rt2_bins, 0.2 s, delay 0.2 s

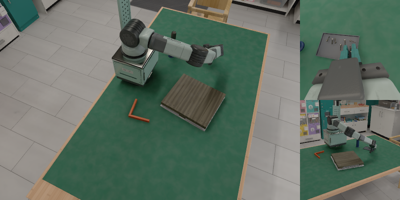R 331 391 27, -56 53 -64, 69 72 0, 13. Camera 463 -848 1108, -23 51 -83, 91 41 0

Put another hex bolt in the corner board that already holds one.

0 128 128 127 128 128 128 220
